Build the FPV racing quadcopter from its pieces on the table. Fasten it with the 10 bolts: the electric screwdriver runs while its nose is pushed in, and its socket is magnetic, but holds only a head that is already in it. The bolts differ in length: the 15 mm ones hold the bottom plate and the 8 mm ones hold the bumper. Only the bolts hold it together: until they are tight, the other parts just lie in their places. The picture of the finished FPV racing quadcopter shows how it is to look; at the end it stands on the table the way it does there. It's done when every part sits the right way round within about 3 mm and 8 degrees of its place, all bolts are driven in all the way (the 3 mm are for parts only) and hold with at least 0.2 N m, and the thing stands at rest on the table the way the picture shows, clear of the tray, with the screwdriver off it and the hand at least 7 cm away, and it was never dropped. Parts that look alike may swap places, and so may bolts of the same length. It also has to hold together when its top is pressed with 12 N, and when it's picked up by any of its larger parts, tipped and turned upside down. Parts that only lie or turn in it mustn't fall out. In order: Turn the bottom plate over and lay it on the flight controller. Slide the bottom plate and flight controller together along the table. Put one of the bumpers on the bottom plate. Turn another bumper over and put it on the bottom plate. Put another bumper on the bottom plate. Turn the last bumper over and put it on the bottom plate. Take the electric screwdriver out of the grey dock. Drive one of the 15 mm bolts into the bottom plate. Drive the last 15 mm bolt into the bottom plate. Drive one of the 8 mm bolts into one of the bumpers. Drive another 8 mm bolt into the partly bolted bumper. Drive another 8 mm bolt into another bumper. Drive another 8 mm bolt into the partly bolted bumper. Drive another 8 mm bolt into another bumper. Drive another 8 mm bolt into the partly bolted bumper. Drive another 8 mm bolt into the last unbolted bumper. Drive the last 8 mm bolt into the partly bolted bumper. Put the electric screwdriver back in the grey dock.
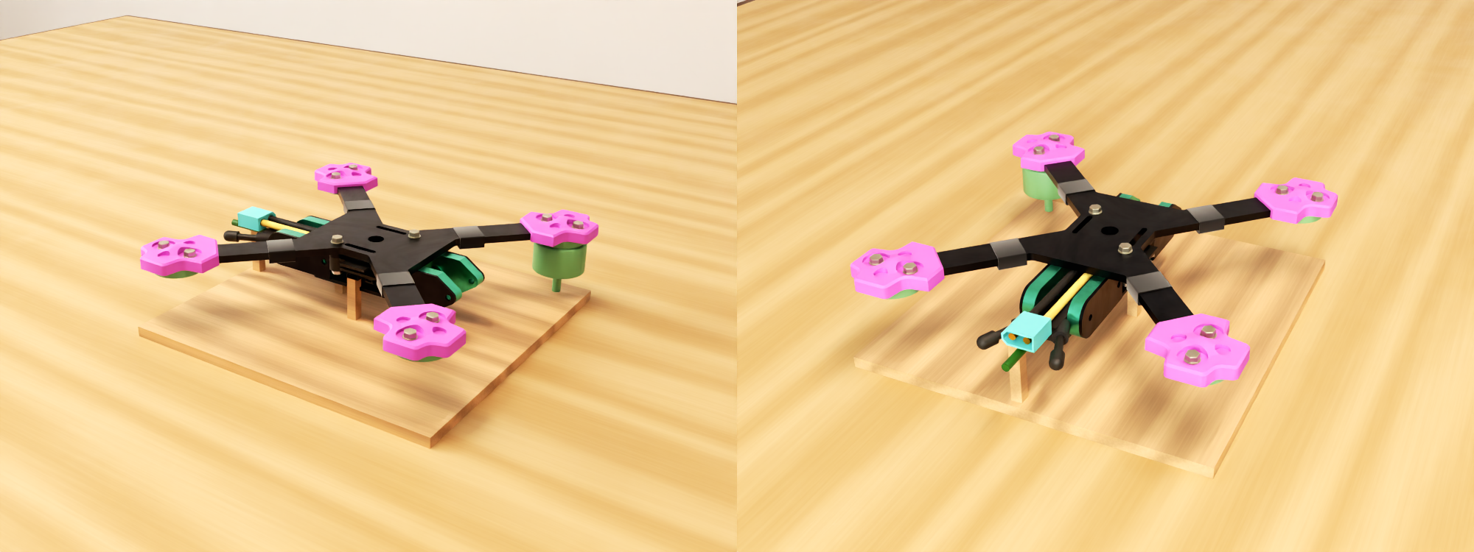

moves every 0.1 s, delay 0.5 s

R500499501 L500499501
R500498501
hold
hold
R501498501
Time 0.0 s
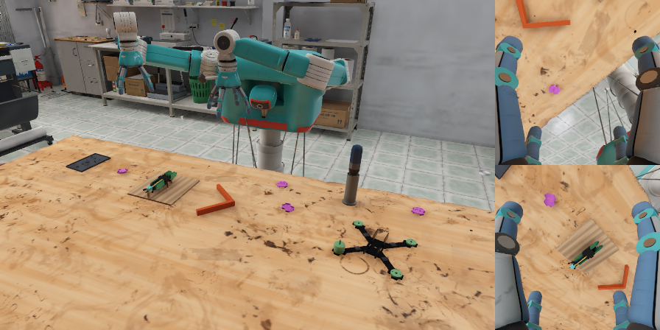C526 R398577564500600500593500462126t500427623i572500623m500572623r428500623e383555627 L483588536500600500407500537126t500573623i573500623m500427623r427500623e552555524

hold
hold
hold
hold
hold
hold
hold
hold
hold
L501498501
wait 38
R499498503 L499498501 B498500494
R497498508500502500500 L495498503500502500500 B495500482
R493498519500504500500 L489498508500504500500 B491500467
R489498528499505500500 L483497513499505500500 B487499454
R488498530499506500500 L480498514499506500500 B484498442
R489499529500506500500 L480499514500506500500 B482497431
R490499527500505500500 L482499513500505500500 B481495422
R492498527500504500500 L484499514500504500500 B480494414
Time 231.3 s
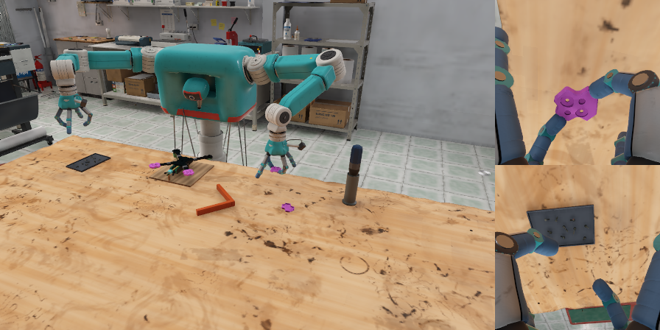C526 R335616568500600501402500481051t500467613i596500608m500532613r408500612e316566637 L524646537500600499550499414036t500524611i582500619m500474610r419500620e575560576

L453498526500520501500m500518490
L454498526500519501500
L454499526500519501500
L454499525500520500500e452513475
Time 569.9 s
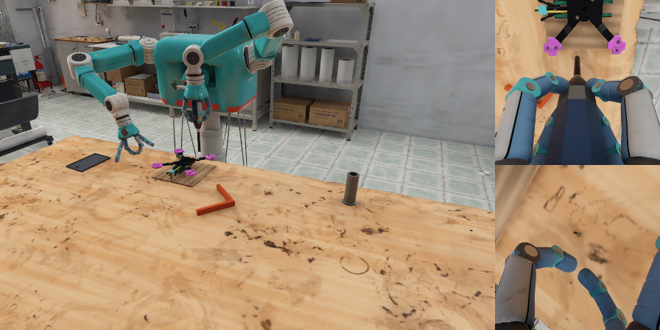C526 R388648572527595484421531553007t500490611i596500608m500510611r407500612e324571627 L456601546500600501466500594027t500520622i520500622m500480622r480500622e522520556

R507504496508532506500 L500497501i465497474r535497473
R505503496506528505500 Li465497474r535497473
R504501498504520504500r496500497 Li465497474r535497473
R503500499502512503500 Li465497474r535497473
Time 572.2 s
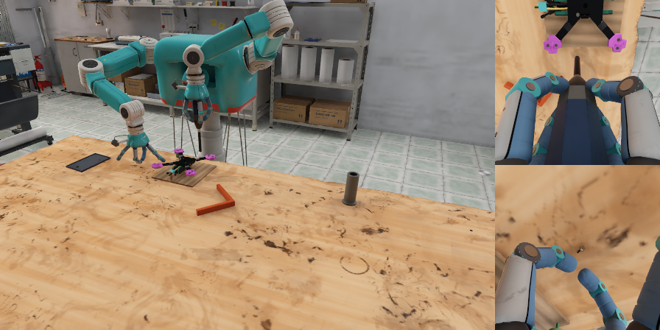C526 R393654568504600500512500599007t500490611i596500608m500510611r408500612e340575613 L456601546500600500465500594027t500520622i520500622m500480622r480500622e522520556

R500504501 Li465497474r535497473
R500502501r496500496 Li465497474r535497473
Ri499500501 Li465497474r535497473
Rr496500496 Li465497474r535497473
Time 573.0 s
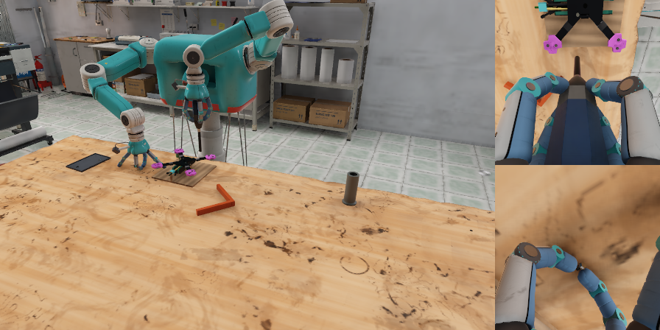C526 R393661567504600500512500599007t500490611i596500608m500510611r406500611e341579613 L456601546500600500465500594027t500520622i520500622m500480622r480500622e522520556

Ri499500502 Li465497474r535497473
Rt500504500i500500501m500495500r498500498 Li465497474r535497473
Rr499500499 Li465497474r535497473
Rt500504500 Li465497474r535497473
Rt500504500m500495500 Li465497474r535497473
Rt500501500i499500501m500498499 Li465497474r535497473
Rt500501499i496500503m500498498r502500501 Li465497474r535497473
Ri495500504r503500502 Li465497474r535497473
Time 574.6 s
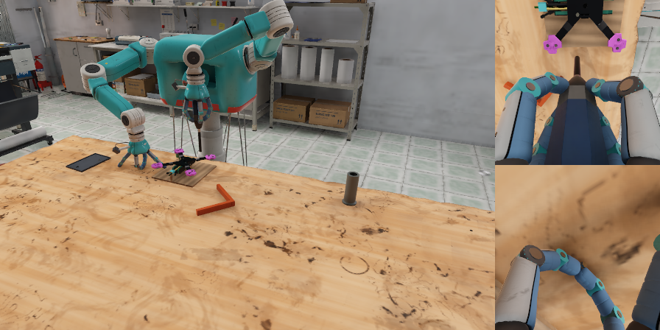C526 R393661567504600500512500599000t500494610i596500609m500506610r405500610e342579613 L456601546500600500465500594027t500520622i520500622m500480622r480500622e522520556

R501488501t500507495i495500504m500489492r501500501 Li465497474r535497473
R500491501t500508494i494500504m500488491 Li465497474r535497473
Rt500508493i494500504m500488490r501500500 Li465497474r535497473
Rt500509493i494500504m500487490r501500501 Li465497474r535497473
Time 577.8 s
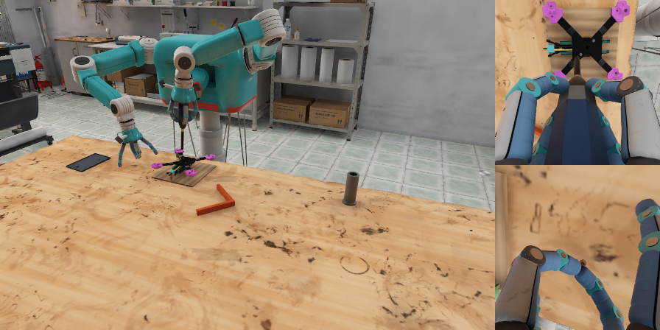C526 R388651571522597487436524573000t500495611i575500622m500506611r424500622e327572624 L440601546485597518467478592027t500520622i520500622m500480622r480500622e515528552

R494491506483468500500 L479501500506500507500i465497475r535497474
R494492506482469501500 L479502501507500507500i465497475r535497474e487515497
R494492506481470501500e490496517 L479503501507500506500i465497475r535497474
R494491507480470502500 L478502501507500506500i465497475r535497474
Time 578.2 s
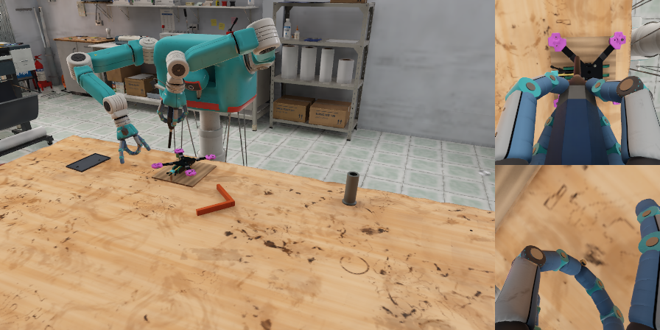C526 R386648573531593481413536534000t500495611i575500622m500506611r424500622e322571629 L431602546477594527469467589027t500520622i520500622m500480622r480500622e512532550

R494491507479471503500m500486489 L478502501507500507500i465497475r535497474
R495493506479472503500 L479504501507499507500i465497475r535497474
R494492505479473503500 L478504501507499506500i465497475r535497474
R494492505479474503500 L477504502506500506500i465497475r535497474
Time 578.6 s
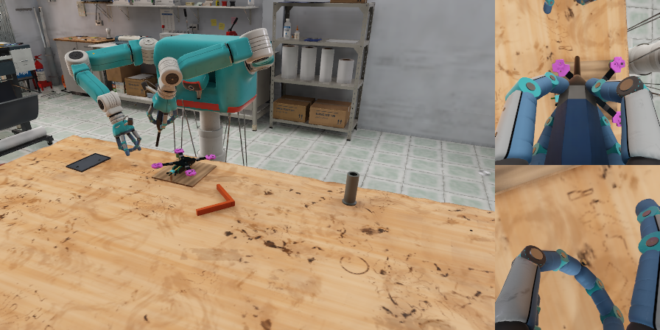C526 R383644575543586474410537475000t500495611i575500622m500506611r424500622e316569639 L420604546468587537474454585027t500520622i520500622m500480622r480500622e505541548

R495493505482479503500 L477505503506500506500i465497475r535497474
R497495504487486503500 L478505502507500507500i465497475r535497474
R499497502492492502500 L483505505506500506500i465497475r535497474
L488506511504500504500i465497475r535497474
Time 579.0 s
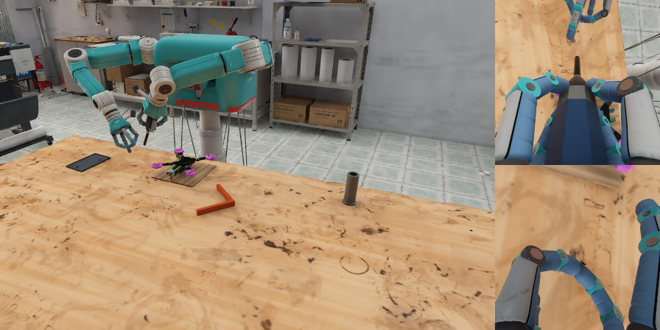C526 R381641577551580468426522436000t500495611i575500622m500506611r424500622e313569645 L412606546460580545477444580027t500520622i520500622m500480622r480500622e500547547

L493506517502500503500i465497475r535497474
L499507522i465497475r535497474
L503505519i465497475r535497474
L503503514i465497475r535497474
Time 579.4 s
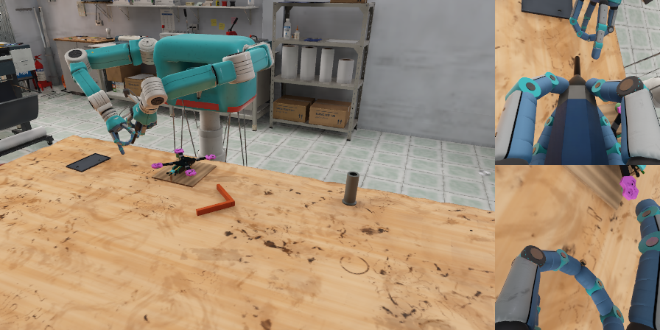C526 R379639579556575465446502416000t500495611i575500622m500506611r424500622e311570651 L402609547454571553483434573027t500520622i520500622m500480622r480500622e492557548

L502501508i465497475r535497474
Lt500476486i465497475r535497474
Li465497475r535497474
Li465497475r535497474
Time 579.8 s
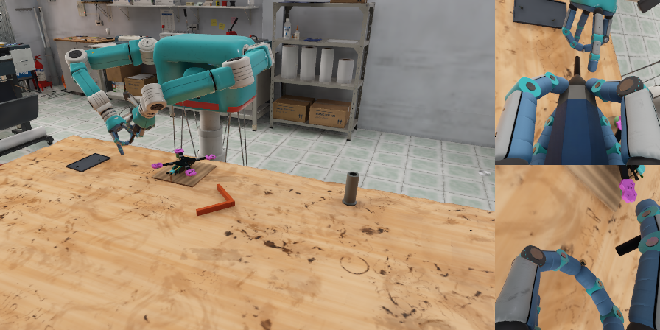C526 R379639578557574464447500415000t500495611i575500622m500506611r424500622e310571652 L399613554451568555486432572027t500520622i520500622m500480622r480500622e492561548

Li465497475r535497474
Li465497475r535497474
Li465497475r535497474
Li465497475r535497474
Li465497475r535497474
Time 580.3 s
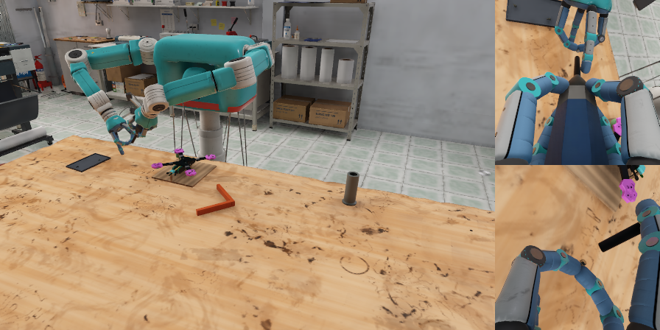C526 R379639578557574465447500415000t500495611i575500622m500506611r424500622e310571652 L400614557451568555486432572027t500520622i520500622m500480622r480500622e494561547

Li465497475r535497474
Li465497475r535497474
Li465497475r535497474
Li465497475r535497474
Li465497475r535497474
Li465497475r535497474
Li465497475r535497474
Li465497475r535497474
Li465497475r535497474
Li465497475r535497474
Li465497475r535497474
R503498499 Li465497475r535497474
R507497495 Li465497475r535497474
R509496494 Li465497475r535497474
R508495494 Li465497475r535497474
R505495497 Li465497475r535497474
R502495499 Li465497475r535497474
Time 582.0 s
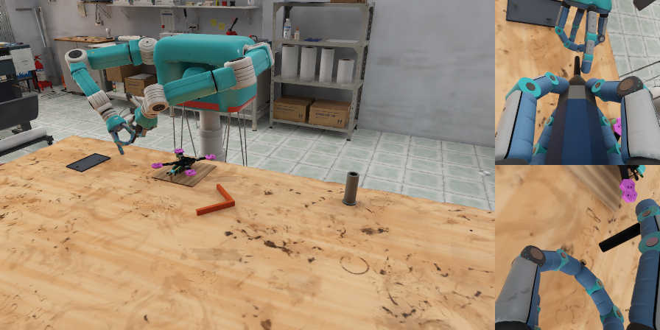C526 R380639578557574465447500415000t500495611i575500622m500506611r424500622e311571652 L400614557451568555486432572027t500520622i520500622m500480622r480500622e493561547

R501496500 Li465497475r535497474
R501497499 Li465497475r535497474
Li465497475r535497474
R501498501 Li465497475r535497474
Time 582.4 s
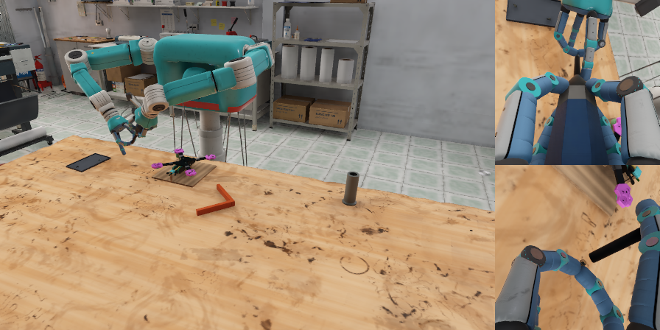C526 R383638576557574465447500415000t500495611i575500622m500506611r424500622e312571648 L400614557451568555486432572027t500520622i520500622m500480622r480500622e493561547

Li465497475r535497474
Li465497475r535497474
Li465497475r535497474
Li465497475r535497474
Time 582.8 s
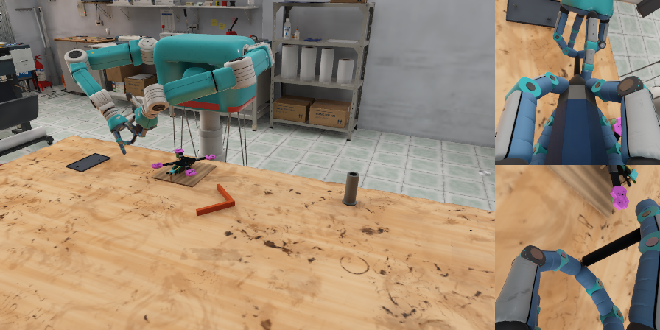C526 R383637575557574465447500415000t500495611i575500622m500506611r424500622e312571648 L400614557451568555486432572027t500520622i520500622m500480622r480500622e494561547

Li465497475r535497474
Li465497475r535497474
Li465497475r535497474
Li465497475r535497474
Li465497475r535497474
Li465497475r535497474
Rt500511490i501500500m500484486 Li465497475r535497474
Rt500516484m500477476r499500499 L500498502i465497475r535497474
Rt500516483m500477475 Li465497475r535497474
Rt500517483m500476474r500500499 L500499502i465497475r535497474
L500499502502497498500i465497475r535497474
Rr501500500 L500499502511485488500i465497475r535497474
L500498502520473477500i465497475r535497474e495487501
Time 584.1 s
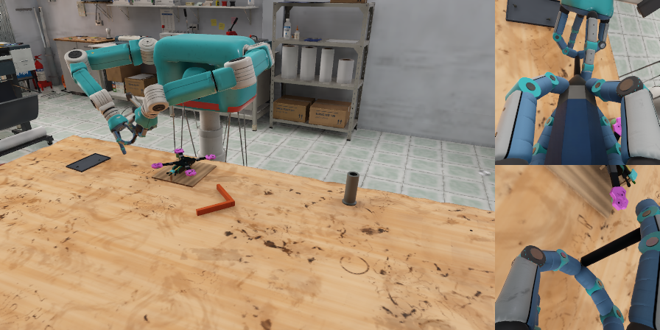C526 R383637575557574465447500415000t500495611i576500622m500506611r424500622e312571648 L400614557451568555486432572027t500520622i520500622m500480622r480500622e493561547

Rr500500501e500498498 L500498502524466472500i465497475r535497474
L500498503525464470500i465497475r535497474
L500496502526464470500i465497475r535497474
L500500502527464470500i465497475r535497474
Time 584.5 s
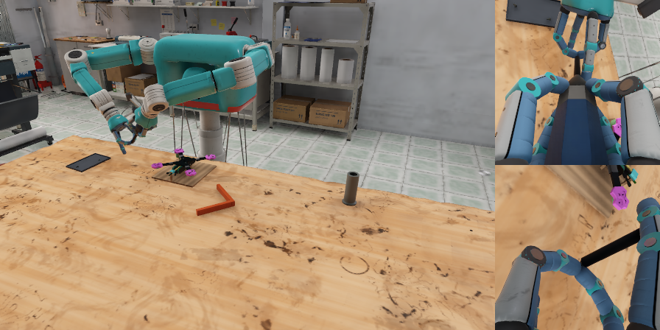C526 R383637575557574465447500415000t500495611i576500622m500506611r425500621e312571648 L400614557451568555484431571027t500520622i520500622m500480622r480500622e494561547

L499499501526464470500i465497475r535497474
L500498501525465471500i465497475r535497474
L500498502525466471500i465497475r535497474
L500498502522470475500i465497475r535497474
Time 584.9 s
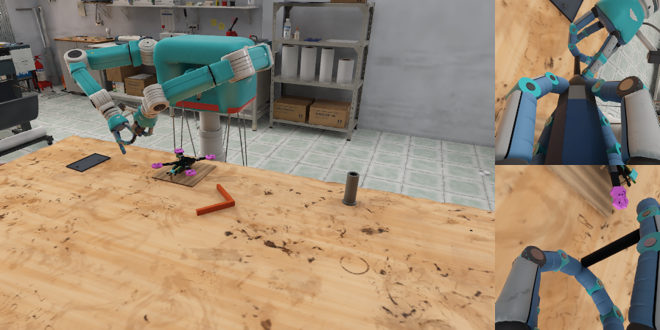C526 R383637575557574464447500415000t500495611i576500622m500506611r424500622e312570648 L399613557451568555433430527027t500520622i520500622m500480622r480500622e491554548

Rm500475473 L500499502504494495500i465497475r535497474
Rt500516484 L501499502487518514500i465497475r535497474
L501499502487519515500i465497475r535497474
Li465497475r535497474
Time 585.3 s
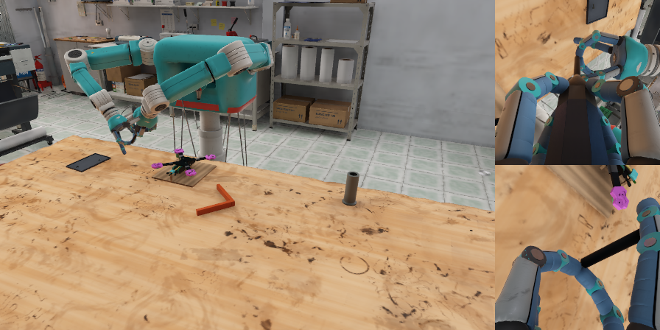C526 R383637575557574465447500415000t500495611i576500622m500506612r425500622e312570648 L399614557451567555414474455027t500520622i521500622m500480622r480500622e488548550

Rm500475472 L500498502499502502500i465497475r535497474
Li465497475r535497474
Li465497475r535497474
Li465497475r535497474
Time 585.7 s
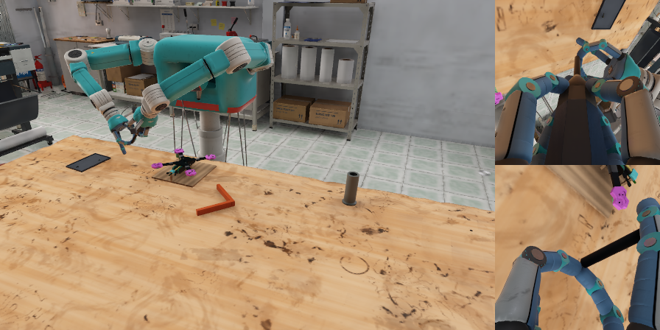C526 R383637575557574465447500415000t500495611i576500622m500506612r425500622e312570648 L399614557451568555415477453027t500520622i520500622m500480622r480500622e488549550

Li465497475r535497474
Li465497475r535497474
Li465497475r535497474
Li465497475r535497474
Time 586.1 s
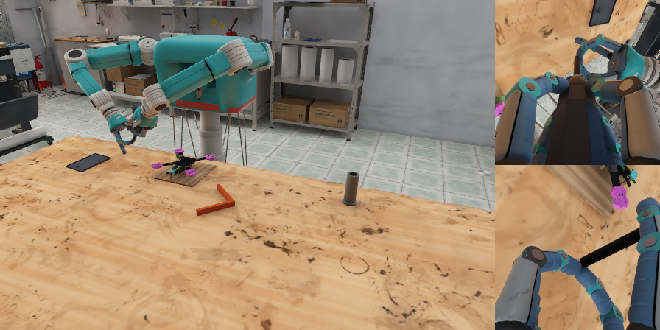C526 R383637575557574465447500415000t500495611i576500622m500506612r425500622e312570648 L399614557451568555414473456027t500520622i521500622m500480622r480500622e489549550

Li465497475r535497474
R501499500t500511490m500482483 Li465497475r535497474
Rt500503498m500495497 Li465497475r535497474
Rt500499500m500501500 Li465497475r535497474
Rt500497500m500503500 Li465497475r535497474
Rt500496500m500504500 Li465497475r535497474
Rt500495500i503500499m500506500r497500499 Li465497475r535497474
Rt500495500i511500494r489500494 Li465497475r535497474
Ri514500491m500503500r488500493 Li465497475r535497474
Rt500499500i512500492m500501500r489500493 Li465497475r535497474
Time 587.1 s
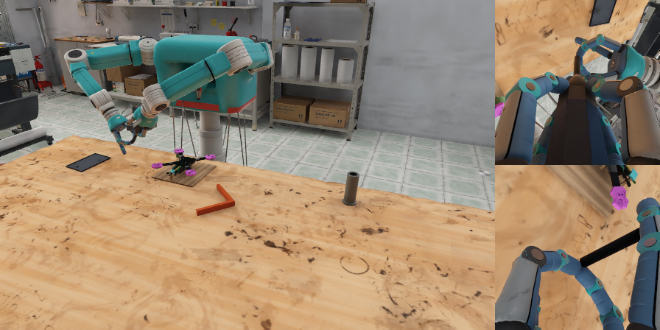C526 R383637575557574464447500415000t500495611i576500622m500505612r425500622e312570648 L399614557451568555414473456027t500520622i521500622m500480622r480500622e489549550

R500500502i507500495r490500493 Li465497475r535497474
R499501503i507500494r491500493 Li465497475r535497474
R497503505r493500494 Li465497475r535497474
R496504506 Li465497475r535497474
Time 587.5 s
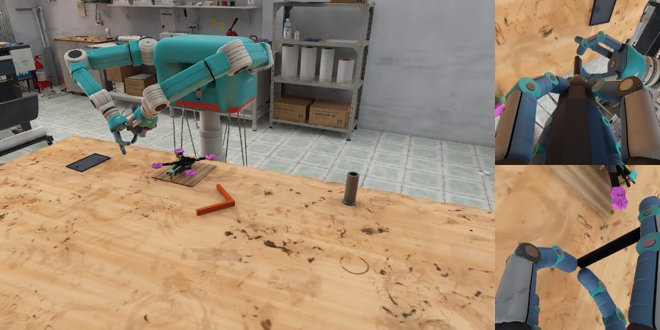C526 R383637575557574464447500415007t500489611i580500620m500510611r421500621e312570647 L399614558451568555414473457027t500520622i520500622m500480622r480500622e488549550

R497504505i502500498 Li465497475r535497474
R498503504i502500498 Li465497475r535497474
Ri504500496 Li465497475r535497474
Li465497475r535497474
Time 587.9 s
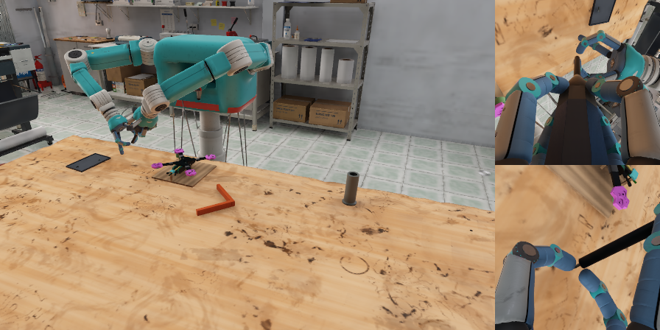C526 R383638575557574464447500415010t500488611i593500612m500511611r407500611e312571648 L399614558451567555414473457027t500520622i520500622m500480622r480500622e488549550

Li465497475r535497474
Li465497475r535497474
Li465497475r535497474
Li465497475r535497474
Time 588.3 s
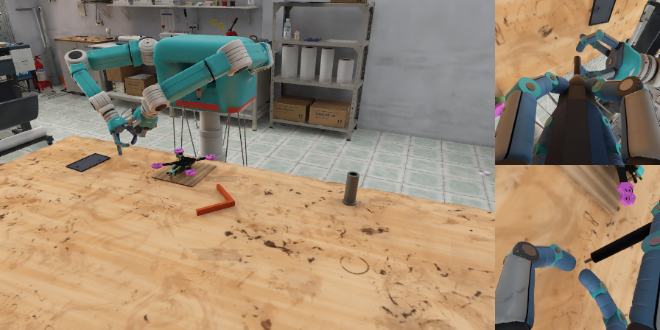C526 R381640577557574464447500415010t500488611i591500613m500511611r404500609e311571650 L399614558451567555414473457027t500520622i520500622m500480622r480500622e489549550

Li465497475r535497474
Li465497475r535497474
Li465497475r535497474
Li465497475r535497474
Li465497475r535497474
Li465497475r535497474
Li465497475r535497474
Li465497475r535497474
Li465497475r535497474
Li465497475r535497474
Li465497475r535497474
Li465497475r535497474
Lt500476485i465497475r535497474
Li465497475r535497474
Li465497475r535497474
Li465497475r535497474
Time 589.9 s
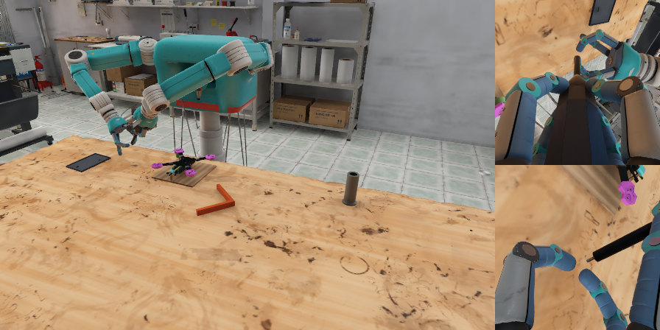C526 R381640577557574465447500415010t500488611i592500612m500511611r404500609e311571650 L399614558451567555414473457027t500520622i520500622m500480622r480500622e489549550

Li465497475r535497474
Li465497475r535497474
Li465497475r535497474
Li465497475r535497474
Li465497475r535497474
Li465497475r535497474
Li465497475r535497474
Li465497475r535497474
Li465497475r535497474
Li465497475r535497474
L500497500i465497475r535497474
L500496496i465497475r535497474
R500499502t500501499m500499499 L498494491i465497475r535497474
R497501503502502499500t500502499i503500498m500496498r502500502 L497492483i465497475r535497474
R494503505505506498500i501500499r503500503 L496490479499501500500i465497475r535497474
R492503505510513496500t500502499i499500500r504500503 L500489482496502500500i465497475r535497474e491496504
R492503505515518494500t500500501i503500497m500501501r498500499e499495501 L505489491492505499500i465497475r535497474
R492501504518523493500 L513489505485509498500i465497475r535497474
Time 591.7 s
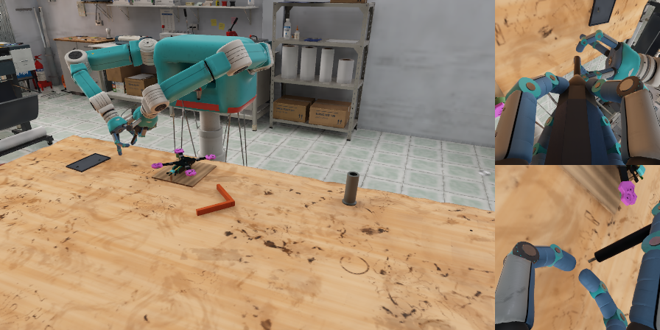C526 R381640577557574465447500415010t500488611i592500612m500511611r404500609e311571650 L399613556451567555414473457027t500520622i520500622m500480622r480500622e488550550

R491498501519526493500 L519489518480513498500i465497475r535497474
R492500502521527493500 L524494528479516497500i465497475r535497474
R491498501520527493500 L524493530478517496500i465497475r535497474
R491498502519528493500 L525496531478518494500i465497475r535497474
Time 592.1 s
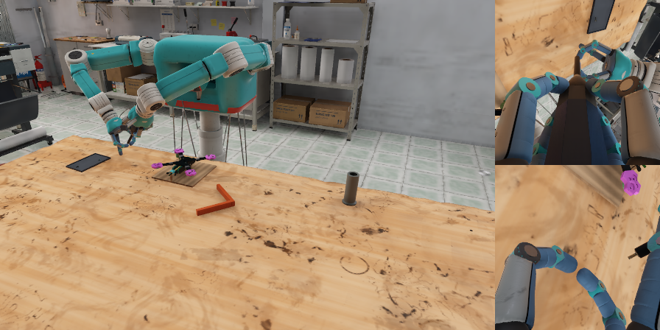C526 R379642578556575465439509421004t500490610i593500612m500508610r406500611e310572651 L398611549452569555413472459027t500520622i520500622m500480622r480500622e485550551

R491498502519529493500 L526498533479519493500i465497475r535497474
R491498502519529493500 L525500534481519492500i465497475r535497474
R490498501518529493500 L524501534482520491500i465497475r535497474
R490498501518529494500e501490498 L522502533483520490500i465497475r535497474
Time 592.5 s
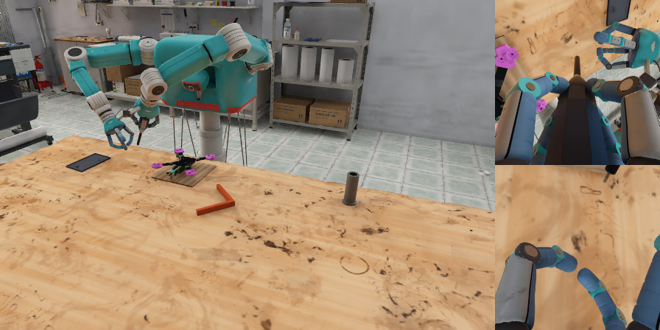C526 R375642579551579467418535455006t500490611i596500609m500510611r404500609e311568650 L405608555463583542407468483027t500520622i520500622m500480622r480500622e488535553

R491498502518529494500 L520503530485518490500i465497475r535497474e478476532
R492498502516530494500e501492497 L515505523489514492500i465497475r535497474
R492499502516531495500 L511507516493510494500i465497475r535497474
R492495500516530495500 L504501508497505497500i465497475r535497473
